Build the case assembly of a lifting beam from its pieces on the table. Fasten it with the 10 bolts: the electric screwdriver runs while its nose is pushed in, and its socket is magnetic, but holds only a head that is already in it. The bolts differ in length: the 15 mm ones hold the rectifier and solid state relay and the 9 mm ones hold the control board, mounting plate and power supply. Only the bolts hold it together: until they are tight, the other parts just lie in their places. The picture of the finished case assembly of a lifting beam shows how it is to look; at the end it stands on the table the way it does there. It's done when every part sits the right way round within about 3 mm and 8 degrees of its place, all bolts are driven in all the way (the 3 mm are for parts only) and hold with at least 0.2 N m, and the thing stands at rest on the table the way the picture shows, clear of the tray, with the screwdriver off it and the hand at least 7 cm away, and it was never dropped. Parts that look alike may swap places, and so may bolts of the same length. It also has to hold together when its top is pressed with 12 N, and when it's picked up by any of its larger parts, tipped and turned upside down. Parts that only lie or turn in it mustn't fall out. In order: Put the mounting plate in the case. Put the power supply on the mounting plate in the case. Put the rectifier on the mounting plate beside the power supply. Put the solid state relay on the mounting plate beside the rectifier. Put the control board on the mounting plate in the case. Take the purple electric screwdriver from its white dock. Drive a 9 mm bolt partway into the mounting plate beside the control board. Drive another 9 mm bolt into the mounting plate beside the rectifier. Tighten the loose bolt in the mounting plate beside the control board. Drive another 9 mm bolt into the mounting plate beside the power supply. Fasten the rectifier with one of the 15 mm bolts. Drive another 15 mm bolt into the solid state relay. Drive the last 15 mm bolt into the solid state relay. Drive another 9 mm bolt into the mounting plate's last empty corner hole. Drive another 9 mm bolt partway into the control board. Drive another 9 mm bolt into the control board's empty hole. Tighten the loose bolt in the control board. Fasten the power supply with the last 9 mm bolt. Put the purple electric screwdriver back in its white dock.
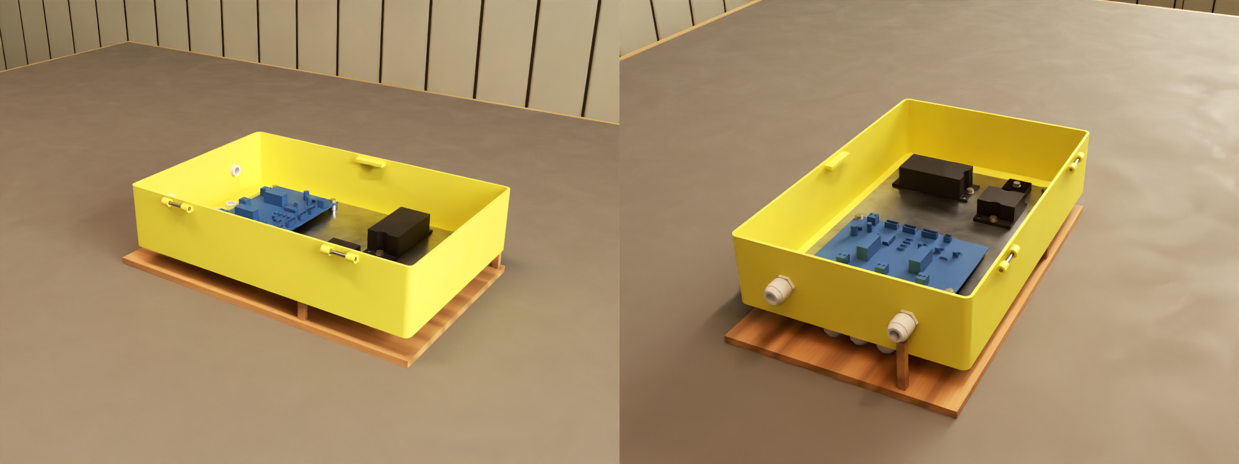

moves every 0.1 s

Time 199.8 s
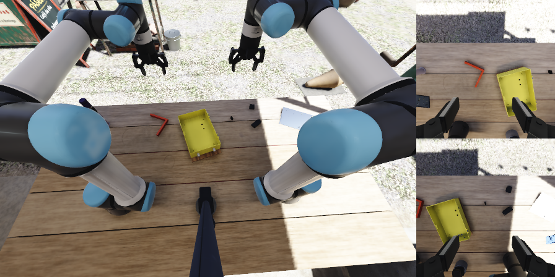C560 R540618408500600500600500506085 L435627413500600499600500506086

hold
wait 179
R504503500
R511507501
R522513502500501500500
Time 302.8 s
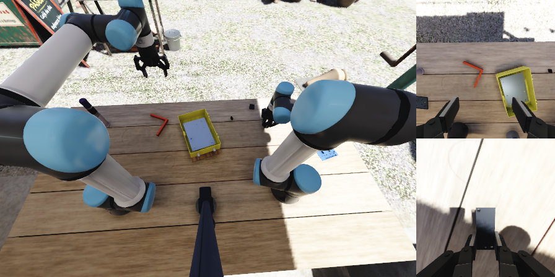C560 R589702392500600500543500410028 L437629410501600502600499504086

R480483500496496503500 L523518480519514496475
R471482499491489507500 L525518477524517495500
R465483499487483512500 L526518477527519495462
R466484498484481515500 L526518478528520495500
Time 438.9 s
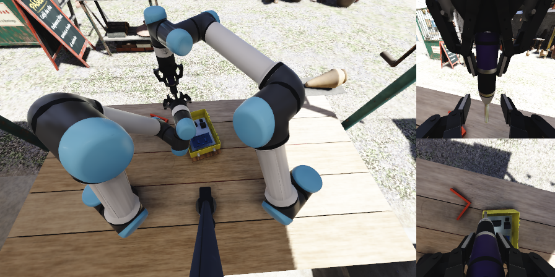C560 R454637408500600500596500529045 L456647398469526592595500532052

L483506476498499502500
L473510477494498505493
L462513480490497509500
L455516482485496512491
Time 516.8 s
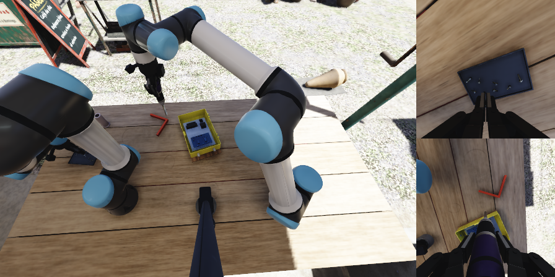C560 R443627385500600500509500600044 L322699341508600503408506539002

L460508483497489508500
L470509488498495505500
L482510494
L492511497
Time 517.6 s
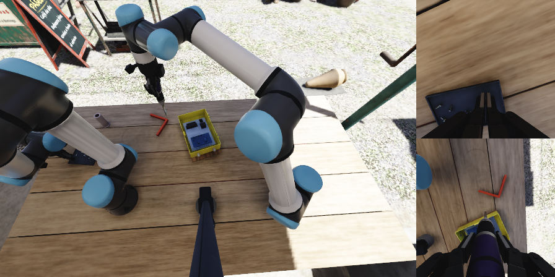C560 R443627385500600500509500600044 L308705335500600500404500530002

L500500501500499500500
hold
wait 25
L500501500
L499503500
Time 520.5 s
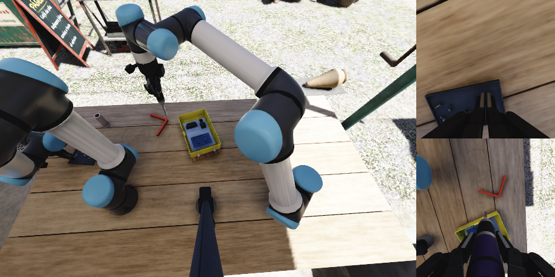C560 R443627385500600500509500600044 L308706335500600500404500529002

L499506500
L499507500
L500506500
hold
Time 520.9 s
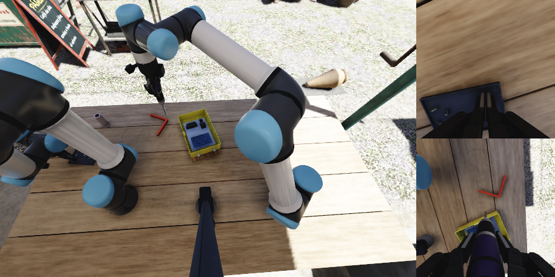C560 R443627385500600500509500600044 L308708335500600500404500529002

L500501500500500500514
L500500500500500500507
hold
hold
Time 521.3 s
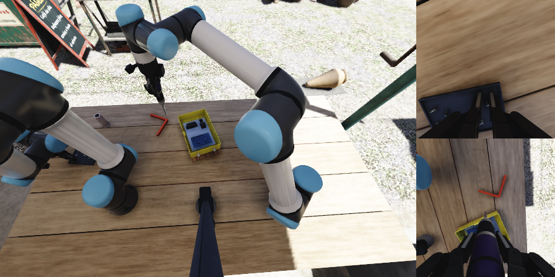C560 R443627385500600500509500600044 L308708335500600500404500529014

hold
hold
L500499500
L500494500
L500490500
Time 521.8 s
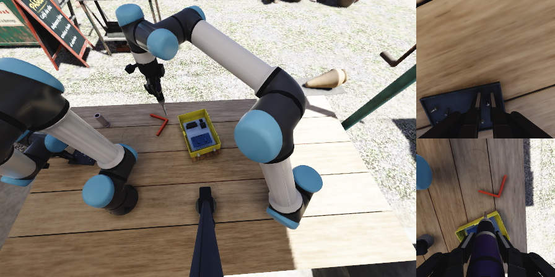C560 R443627385500600500509500600044 L308708335500600500404500529013

L500488500
L501490500
L500494500
hold
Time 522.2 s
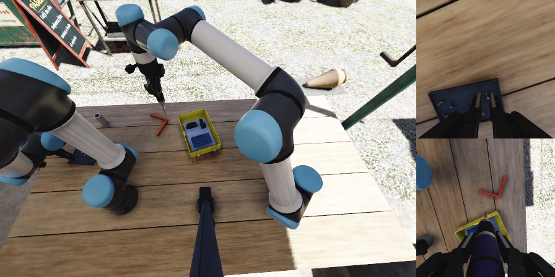C560 R443627385500600500509500600044 L308703335500600500404499529013

hold
hold
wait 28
L500500500500500500497
L500498500500496500506
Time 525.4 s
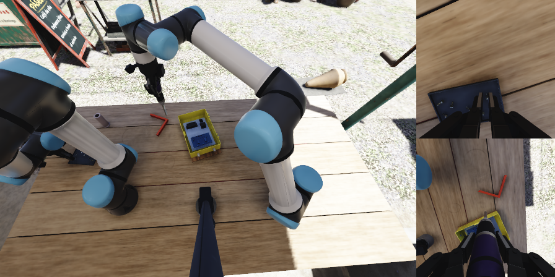C560 R443627385500600500509500600044 L308703335500600500404500528009

L500496500500492500514
L499495500500490500500
L499495500500489500500
L499497500500493500484
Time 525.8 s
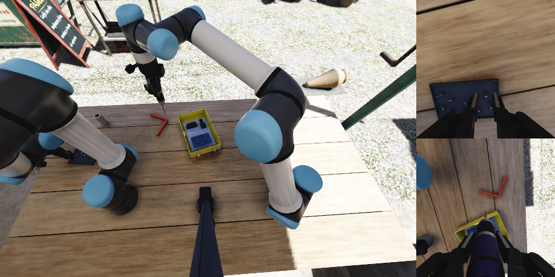C560 R443627385500600500509500600044 L308701335499600500401499513024

L499500500
L500506500
L500509500
L500507500
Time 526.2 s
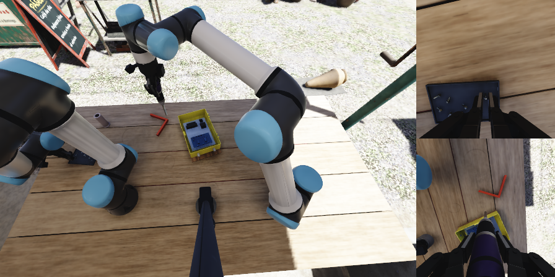C560 R443627385500600500509500600044 L308704335500600500401500513009

L500502500
hold
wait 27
L500503499
L500507499
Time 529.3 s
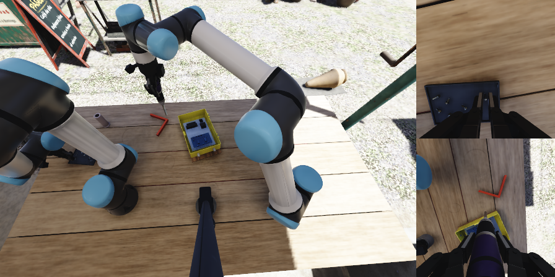C560 R443627385500600500509500600044 L307704335500600500401499513009

L500508500
L500507500
L500505500
L500505500
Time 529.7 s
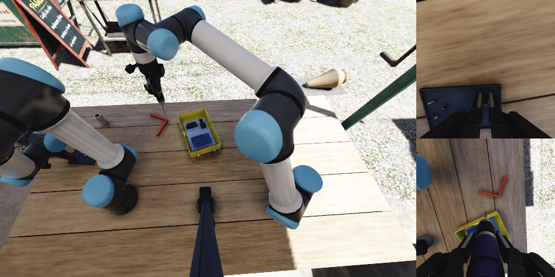C560 R443627385500600500509500600044 L308708335500600500401500513009

L500503500
L500502500
hold
L500501500
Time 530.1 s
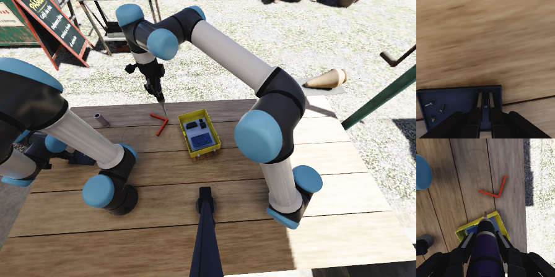C560 R443627385500600500509500600044 L308709335500600500401500513009

hold
hold
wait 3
L500500500500500500491
L500500500499500500500
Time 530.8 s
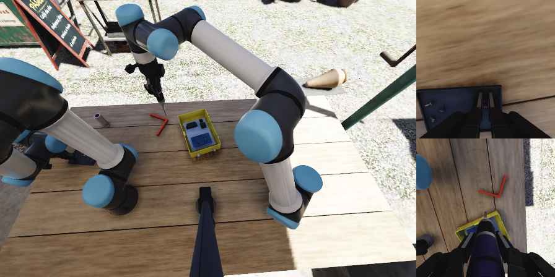C560 R443627385500600500509500600044 L308709335500600500401500513006

L500500500498500500500
hold
hold
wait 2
L500498500
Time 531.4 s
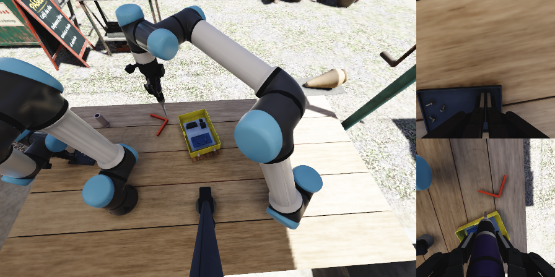C560 R443627385500600500509500600044 L308709335500600499401500513002

L500495500
L499492500
L500492500
L500495500
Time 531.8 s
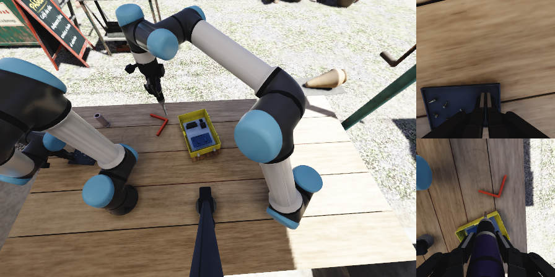C560 R443627385500600500509500600044 L308706335500600499401500513002

hold
hold
hold
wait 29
R500498500 L500499500
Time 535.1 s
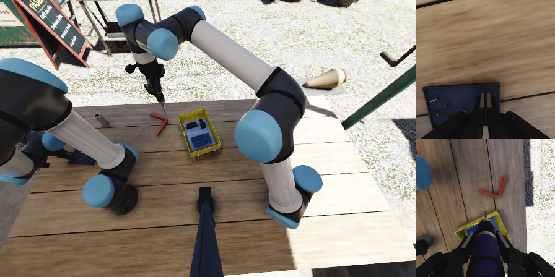C560 R443627385500600500509500600044 L307706335500600499401500513002

R500494500 L501495501
R501490500 L503491501
R501491500 L510491504
R500498500 L518493507500502499500
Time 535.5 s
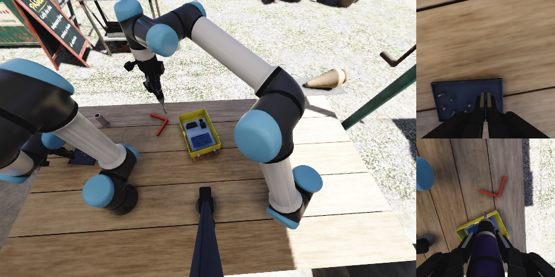C560 R443625385500600500509500600044 L311702336500600499401500513002

R500508501 L530493512501506496500
R501516501 L540492516503510493500
R501518501 L545492517505516489500
R500514500 L548492518506521485500
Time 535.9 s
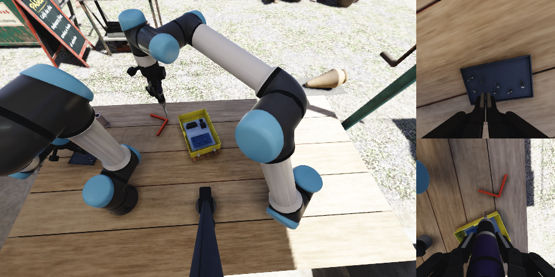C560 R443632385500600500509500600044 L328699343511599503406510532002

R500507500 L549492519507523482500
L549492519507523481500
R500499500 L549493518507522481500
L549492518508522481500
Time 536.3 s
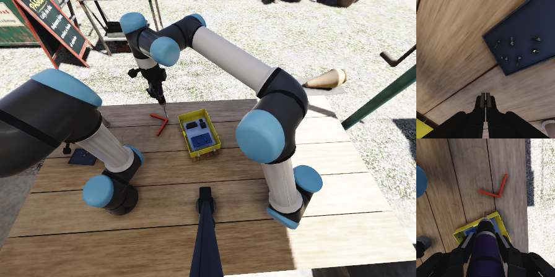C560 R443633385500600500509500600044 L350696351537593504427527563002

L548492518508521481500
L548492519508520481500
L548492518507519481500
L548492518507518481500
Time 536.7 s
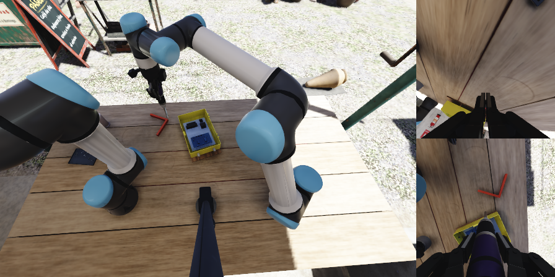C560 R443633385500600500509500600044 L371692359561579498458534584002

L549492519506516480500
L549492518506515480500
L549492518506514481500
L548492518505513481500
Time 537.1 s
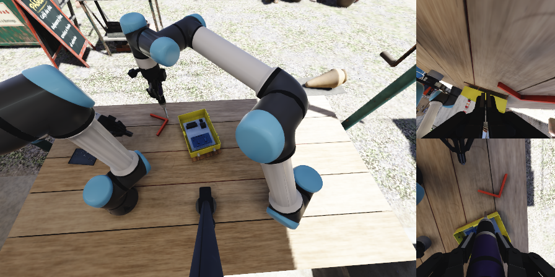C560 R443633385500600500509500600044 L392689367578561488487535593002

L548491518505512481500
L547492518504510482500
L547492518503509483500
L546492517503508483500
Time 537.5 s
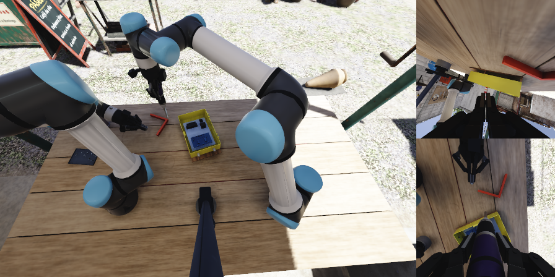C560 R443633385500600500509500600044 L413685374588541477511530595002

L546492517502507484500
L546492518501505485500
L545493518501503489500
L540494516501502493500
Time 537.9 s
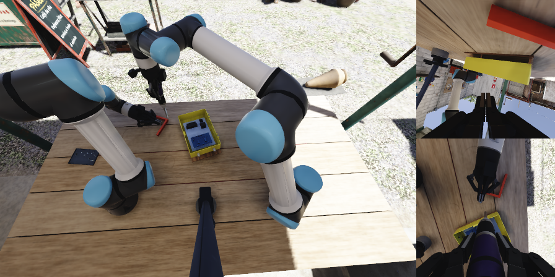C560 R443633385500600500509500600044 L432681382592526470523525594002

L531496512
L521497508500499497500
L510499505
hold
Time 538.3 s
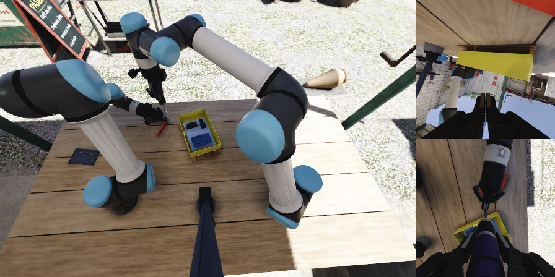C560 R443633385500600500509500600044 L440680385593523470524524594002

L500500501
hold
hold
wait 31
R500500499
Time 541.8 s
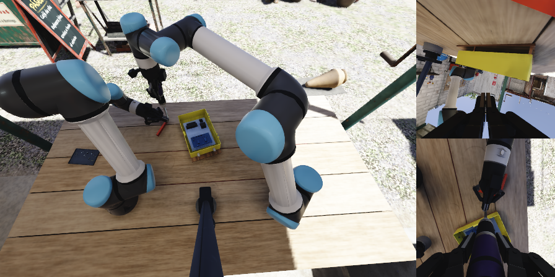C560 R443633385500600500509500600044 L440680385593523471524524594002

R500501498
R500502498
R500501499
R500501500
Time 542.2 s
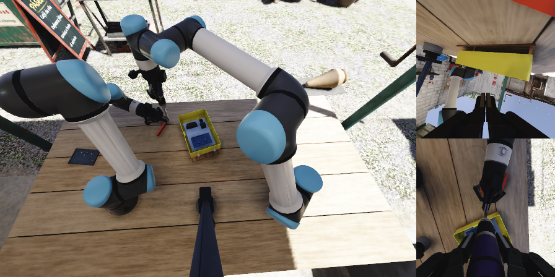C560 R443634385500600500509500600044 L440680385593523471524524594002

R500501500
R501502500
hold
R500501500
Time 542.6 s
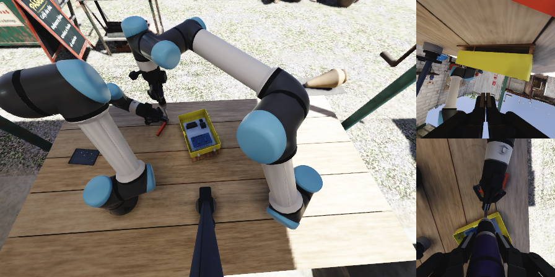C560 R443635385500600500509500600044 L440680385593523471524524594002

R499501500
R500502500
R500498500 L500499500
hold
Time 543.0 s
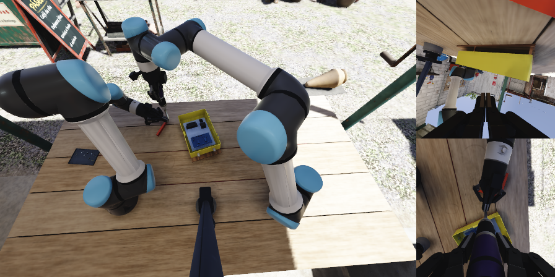C560 R443635385500600500509500600044 L440680385593523471524524594002

hold
hold
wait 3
R500500500
R500501500
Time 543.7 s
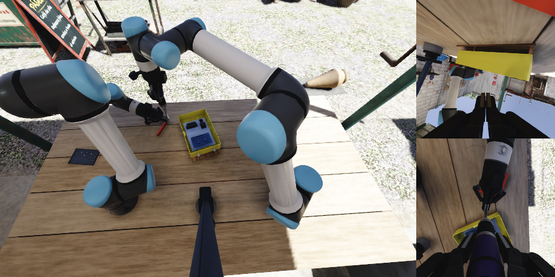C560 R443635385500600500509500600044 L440680385593523471524524594002

hold
R500499500
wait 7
R500500499
hold
R500501499
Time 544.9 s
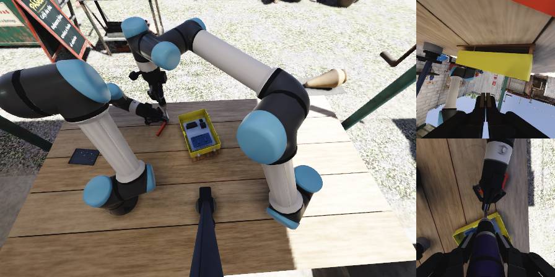C560 R443635384500600501509499600044 L440680385593523471524524594002

R500501501
hold
R501501502
R501500502
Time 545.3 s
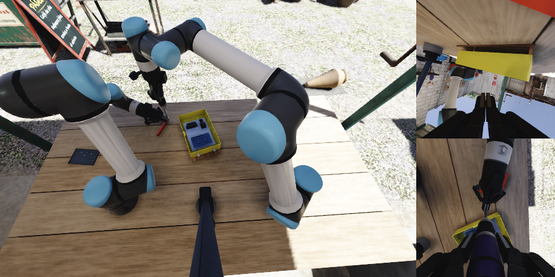C560 R443635385500600500509500600044 L440680385593523471524524594002

R501500503
R500501502
hold
L500499500503500498500
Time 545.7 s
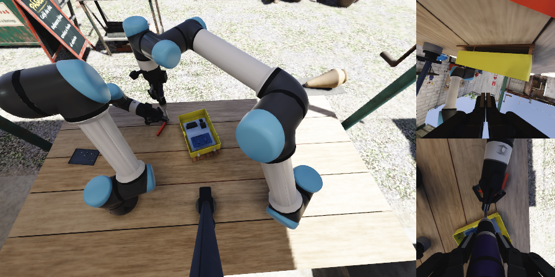C560 R443635385500600499509501600044 L440680385593523471523524594002

R500500500 L500499500510500496500
R500500499 L500499501514500496500
R500501498 L500499502516500496500
L500499502512500496500
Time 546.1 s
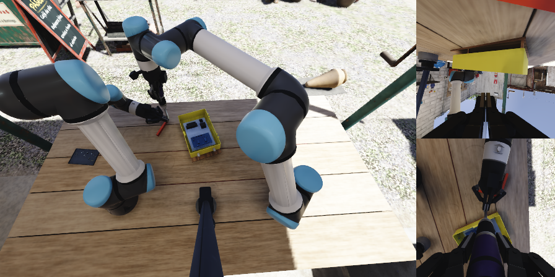C560 R443635385500600500509500600044 L440680385594523475524505597002

L500499501506500498500
hold
hold
hold
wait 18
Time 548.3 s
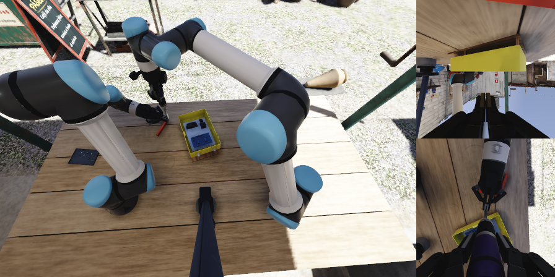C560 R443635385500600500509500600044 L440680386594523476524500597002

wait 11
R500500500
R499500500500502500500
R499500500500509500500
R500500500500515500500
R500500500500518500500
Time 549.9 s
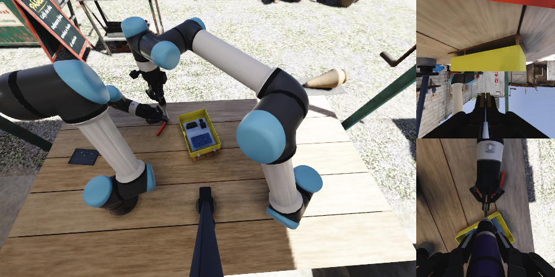C560 R443635385500600500521500598044 L440680386594523476524500597002

R500500500500519500500
R500500500500519500500 L500499500
R500500500500518500500
R500500500500519500500
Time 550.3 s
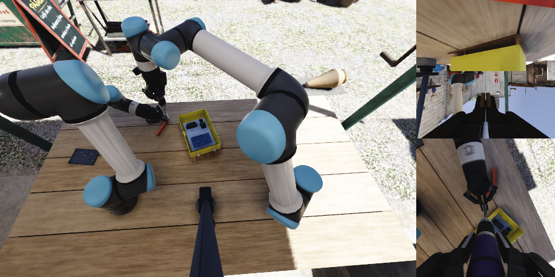C560 R443635385500600500548500588044 L440680386594523476524500597002

R500500500500519500500
R500500500500518500500
R500500500500519500500
R500500500500519500500
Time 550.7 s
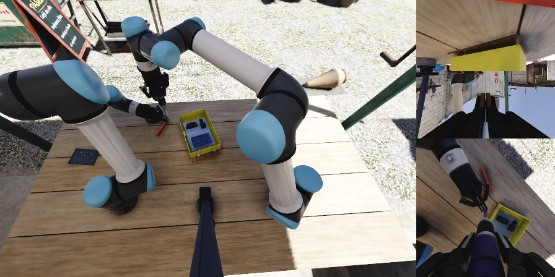C560 R443635385500600500571500570044 L440680386594523476524500597002

R500500500500519500500
R500500500500518500500
R500500500500518500500
R500500500500519500500
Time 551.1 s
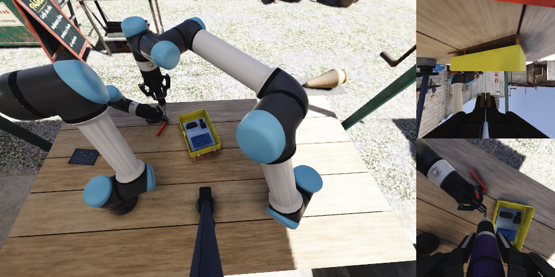C560 R443635385500600500588500547044 L440680386594523476524500597002

R500500500500519500500
R500500500500518500500
R500500500500515500500
R500500500500503500500
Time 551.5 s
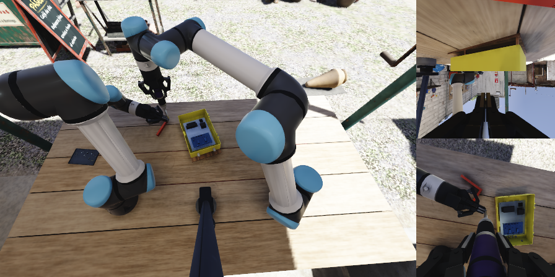C560 R443635385500600500597500522044 L440680386594523476524500597002

R500500500500492500500
hold
hold
R500500500500499500500
